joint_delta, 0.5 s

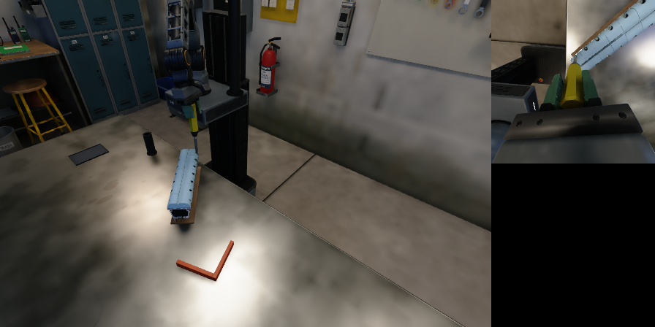R joints -45 14 117 15 44 111, 323 315 1045, -5 20 -98, 97 26 1, 30. Torso joints 565. Base. Camera 835 1017 1476, -60 -51 -62, -66 75 2

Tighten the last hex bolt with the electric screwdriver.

R500507503503490496485 B500500500
